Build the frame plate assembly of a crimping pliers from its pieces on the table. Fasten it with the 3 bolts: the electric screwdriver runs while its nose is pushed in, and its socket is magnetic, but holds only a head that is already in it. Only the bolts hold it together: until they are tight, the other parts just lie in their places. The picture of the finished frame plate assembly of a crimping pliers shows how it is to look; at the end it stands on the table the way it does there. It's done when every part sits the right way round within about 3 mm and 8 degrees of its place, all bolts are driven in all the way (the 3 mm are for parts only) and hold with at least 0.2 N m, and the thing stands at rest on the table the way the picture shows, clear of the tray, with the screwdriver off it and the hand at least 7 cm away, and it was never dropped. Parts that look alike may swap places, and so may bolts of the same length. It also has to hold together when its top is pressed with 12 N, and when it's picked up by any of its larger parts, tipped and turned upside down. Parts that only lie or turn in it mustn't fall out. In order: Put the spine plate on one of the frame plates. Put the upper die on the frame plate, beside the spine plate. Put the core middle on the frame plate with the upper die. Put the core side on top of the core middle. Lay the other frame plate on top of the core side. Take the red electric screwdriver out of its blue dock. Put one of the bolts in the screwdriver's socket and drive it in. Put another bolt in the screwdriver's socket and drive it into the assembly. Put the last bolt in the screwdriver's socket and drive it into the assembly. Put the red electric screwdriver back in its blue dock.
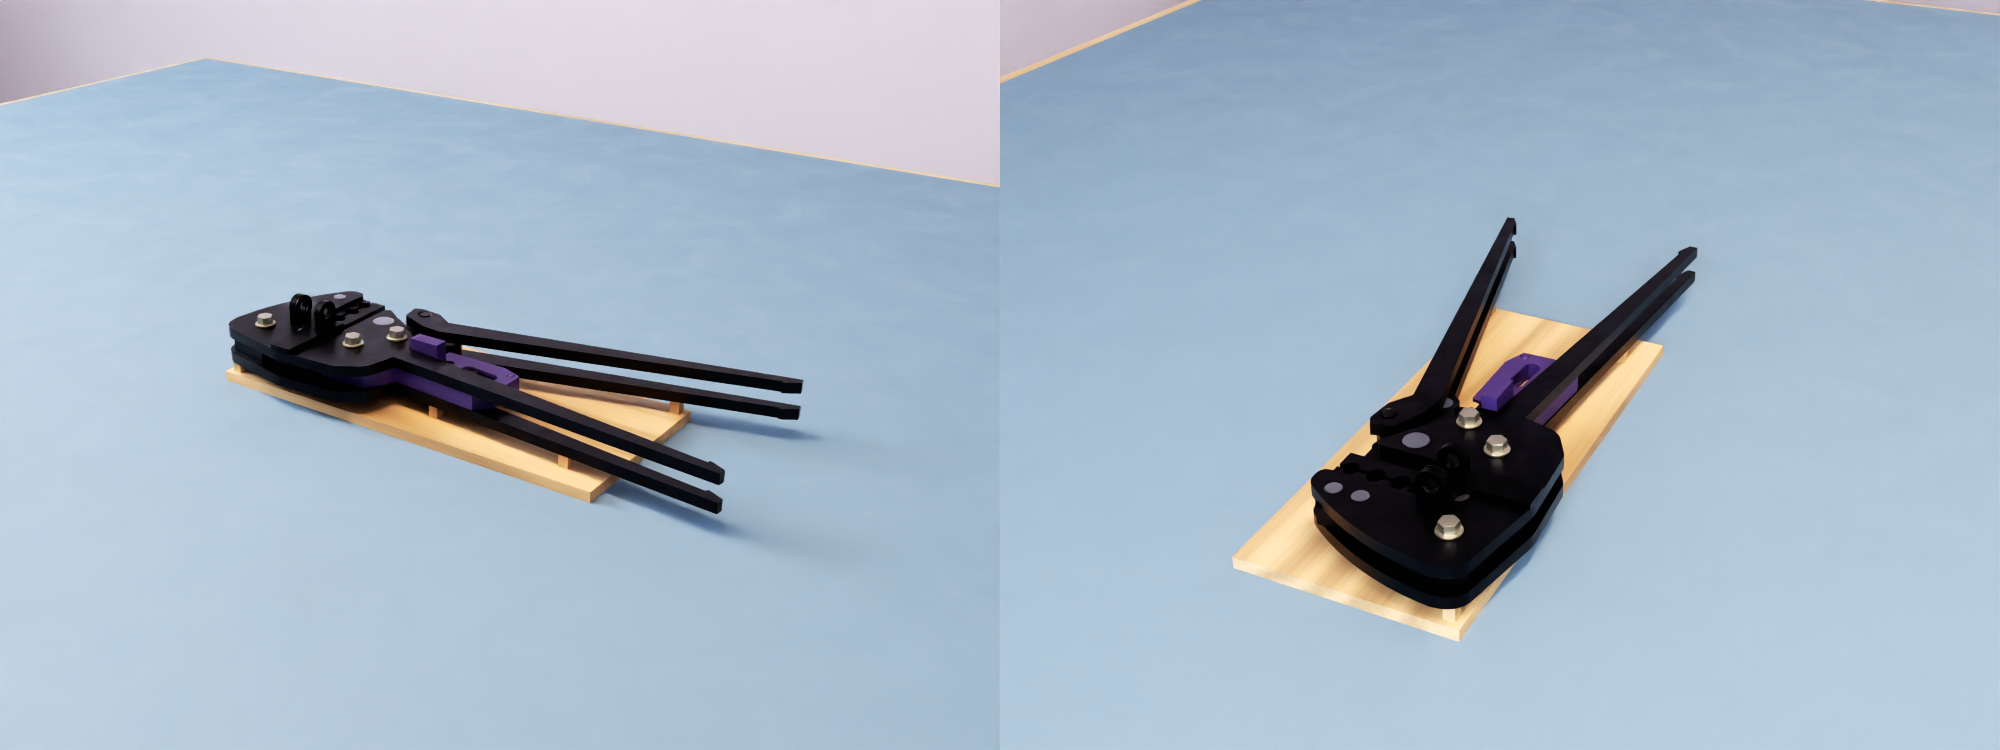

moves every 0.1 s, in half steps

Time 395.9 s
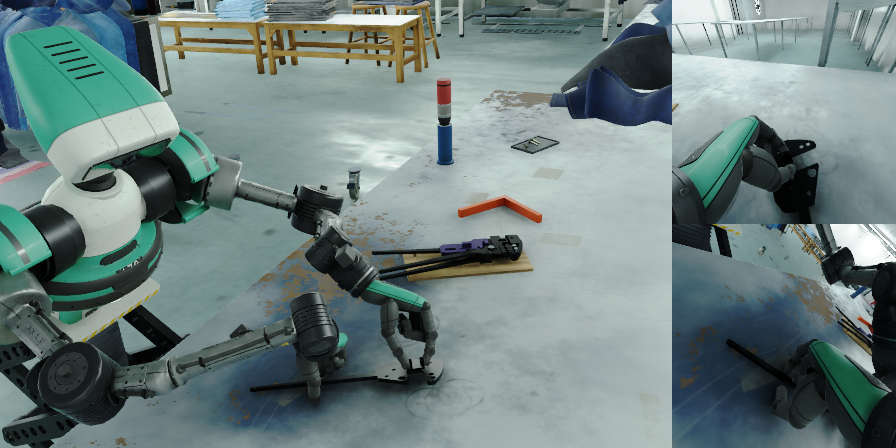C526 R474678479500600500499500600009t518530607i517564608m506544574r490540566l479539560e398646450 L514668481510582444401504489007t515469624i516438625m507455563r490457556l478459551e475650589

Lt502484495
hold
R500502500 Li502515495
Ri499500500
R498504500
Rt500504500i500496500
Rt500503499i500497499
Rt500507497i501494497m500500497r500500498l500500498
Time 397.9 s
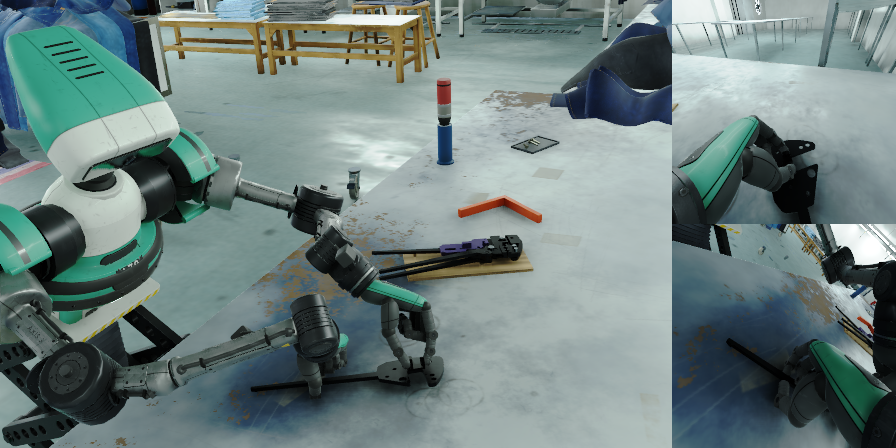C526 R474679479500600500499500600000t518538605i520557606m507544563r490541557l479541552e398646451 L515669481510582444401504489007t515469624i515438625m507455563r490457556l478459551e475650589

Rt501509496r500501499
R500502498r499501499
Rr499501499
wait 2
R500504500
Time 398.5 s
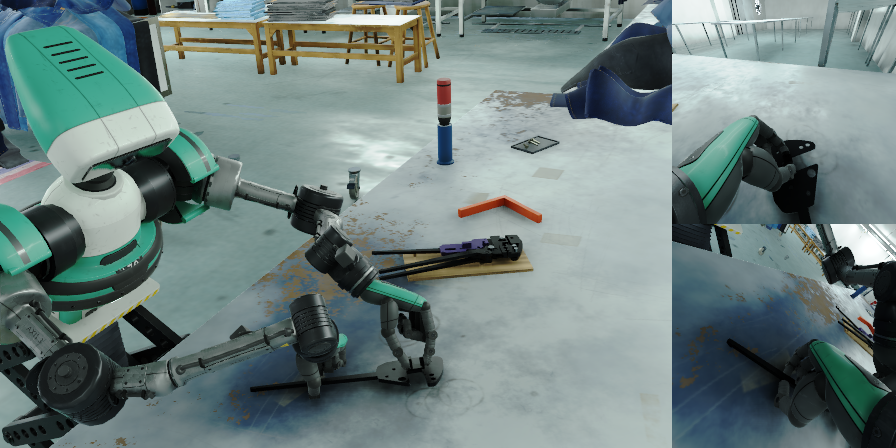C526 R474678479500600500499500600000t518538605i519557606m507545563r490543556l478542551e398646450 L514668481510582444401504489007t515469624i515438625m507455563r490457556l478459551e475650589

Re512550538
hold
Rt501508496
hold
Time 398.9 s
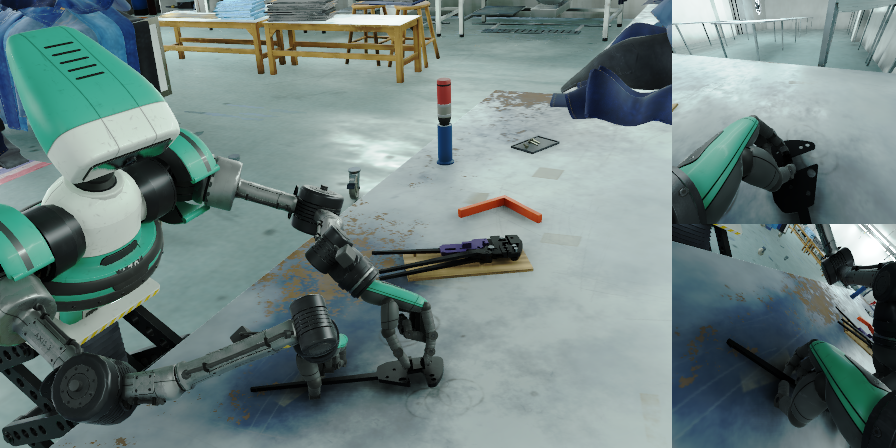C526 R474679479500600500499500600000t518538605i519557606m507545563r490543556l478542551e399652455 L515668481510582444401504489007t515469624i515438625m507455563r490457556l478459551e475650589

hold
hold
hold
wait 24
R498498500 L498494500
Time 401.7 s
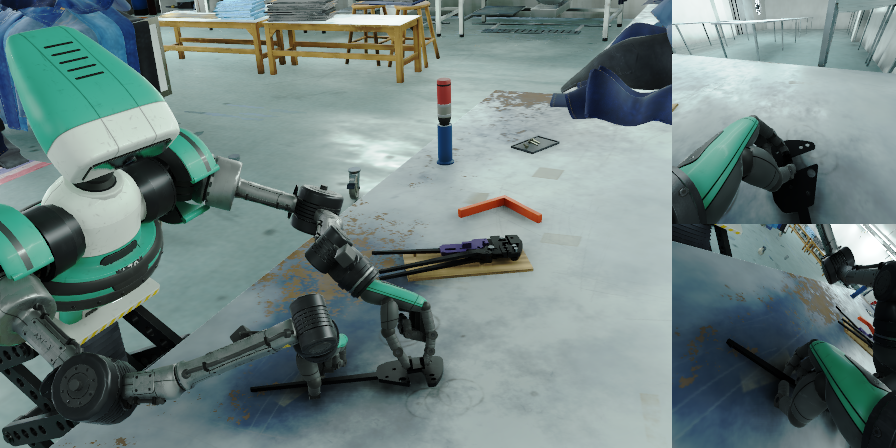C526 R474678479500600500499500600000t518537605i519557606m507545563r490543556l478542551e399652455 L514668481510582444401504489007t515469624i515438625m507455563r490457556l478459551e475650589

R498486500 L498480500
R500468502500502500500i502492496 L500464500500502500500
R501452506502508500500 L504452496502506500500
R505450513504514500500e503478492 L507454495504512500500
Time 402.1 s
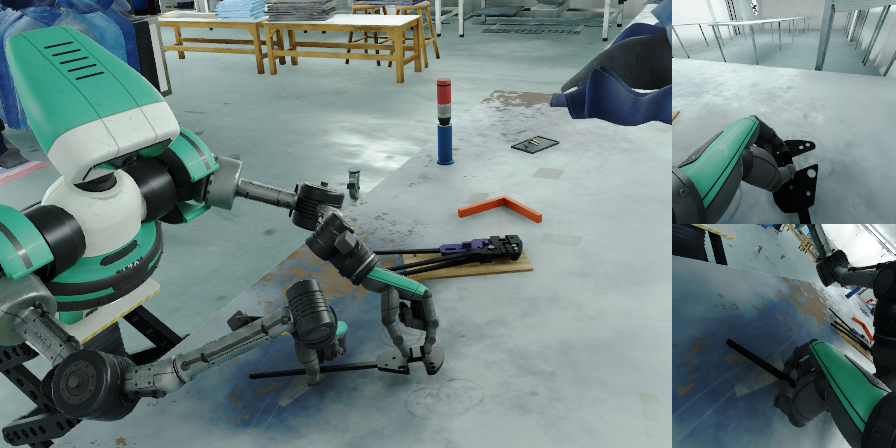C526 R474671479500600501503499600000t518538605i520557607m507545563r490543556l478542551e400650455 L515661480508583444400504492007t515469624i515438625m507455563r490457556l478459551e476648587

R506458517506516503500t501509496i501490495 L509458491506518501500
R510464517508518503500e501486494 L511466489506520503500
R512470517508520501500 L511470489506520503500
R514474516506520501500 L511474489506520501500
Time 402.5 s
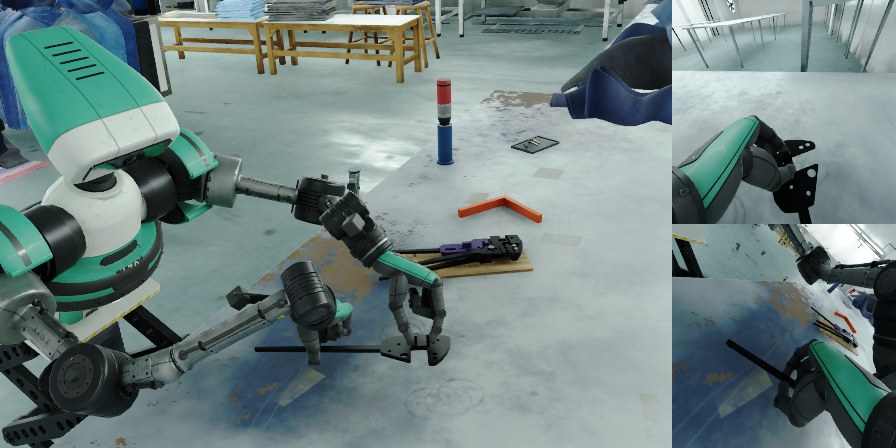C526 R477665483498600506516494599000t518537605i519557607m507545563r490543556l478542551e400647454 L517655478499585448400502506007t515469624i515438625m507455563r490457556l478459551e477644585

R514474516508520501500 L509474489506520501500e503474488
R514476518508520501500 L509476489508520503500
R514478518506520501500 L509478489508518503500
R514482518506518503500 L509482489506516501500
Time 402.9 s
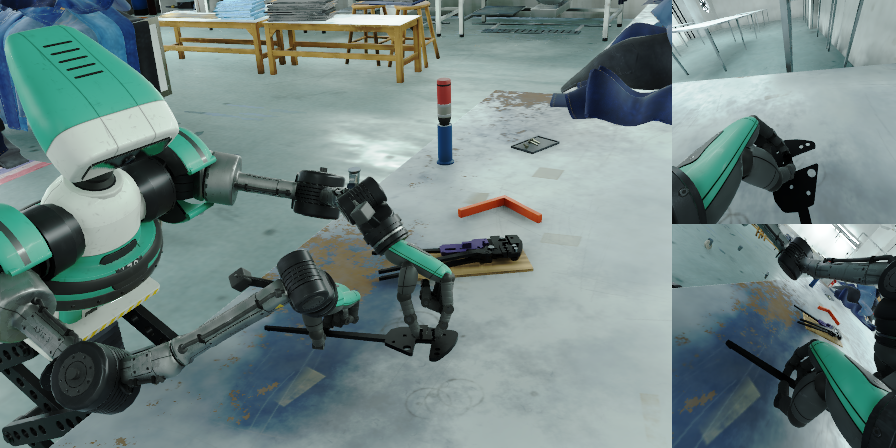C526 R480660487498599511531490595000t518537605i519557607m507545563r490543556l478542551e401647454 L519651476490588453402500520007t515469624i515438625m507455563r490457556l478459551e478639582

R513482514506514501500 L507486493504514500500
R507484509504510500500 L504486496502510500500
Ri502491494
L498496500500502500500
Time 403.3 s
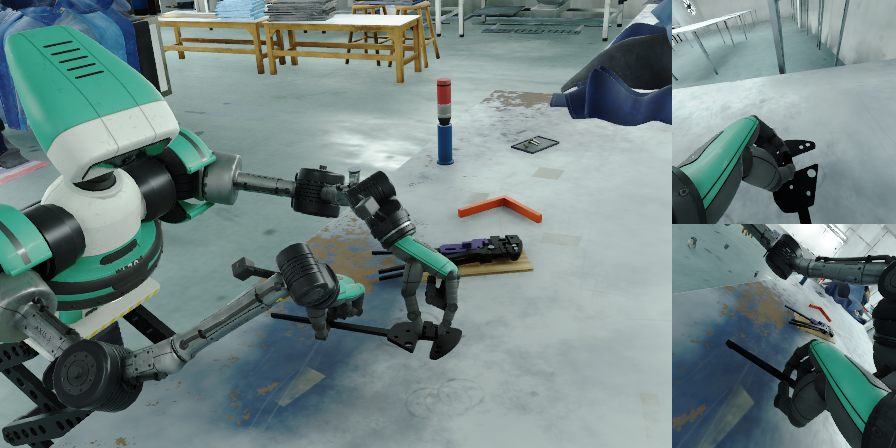C526 R482657488498599513536488592000t518537605i519557607m507545563r490543556l478542551e401647455 L520649475488589455404500526007t515469624i515438625m507455563r490457556l478459551e478637580

hold
hold
hold
B500501501
B501509506
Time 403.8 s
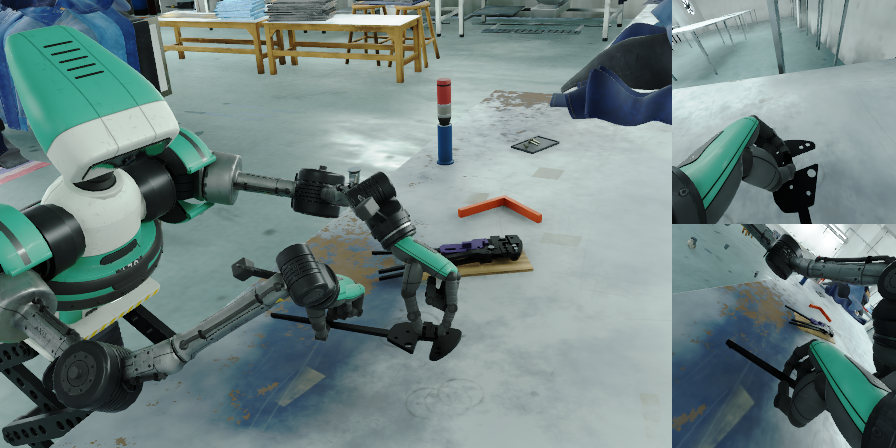C526 R482658489499599513536488592000t518537605i519557607m507545563r490543556l478542551e401647455 L520650475487589455404500526007t515469624i515438625m507455563r490457556l478459551e478637580

L500496502 B503521514
B504535523
B505546531
B505555536
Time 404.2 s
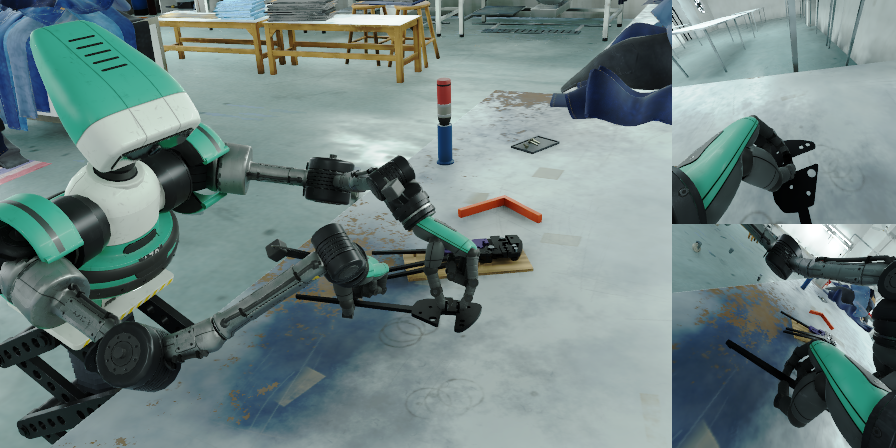C526 R494658507498599514530488595000t518537605i519557607m507545563r490543556l478542551e416647469 L534650496490589455402500520007t515469624i515438625m507455563r490457556l478459551e485637599

B506560540
B506563542
B506563542
B505559539
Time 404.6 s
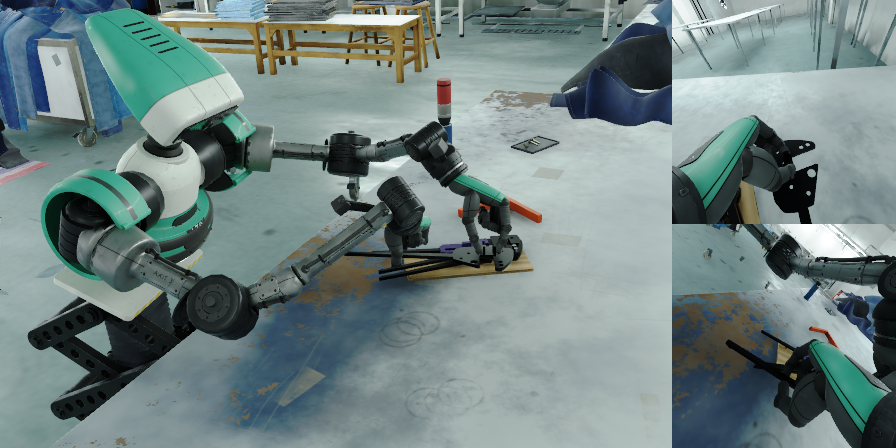C526 R516658546496599513519488598000t518537605i519557607m507545563r490543556l478542551e443647498 L556650540496589454400500508007t515469624i515438625m507455563r490457556l478459551e495637636

B505552535
B504542528
B503530520
B502517512
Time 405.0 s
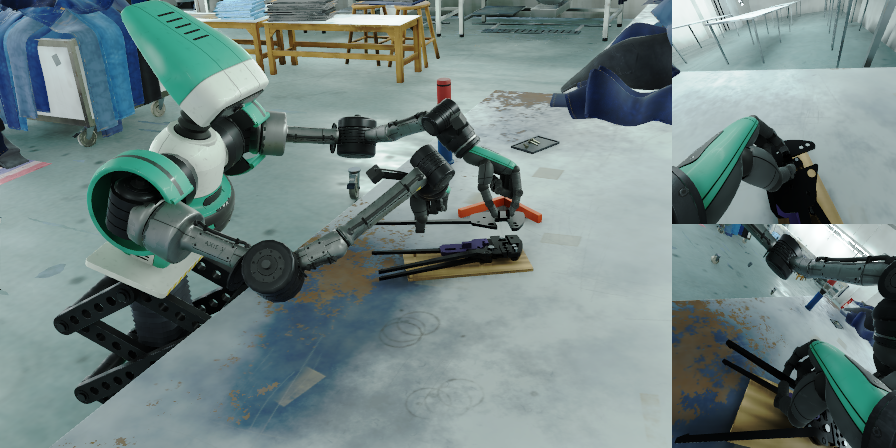C526 R527658576495599512510489599000t518537605i519557607m507545563r490543556l478542551e459647521 L568650573500588453400499500007t515469624i515438625m507455563r490457556l478459551e499637662

Li503516494
hold
hold
hold
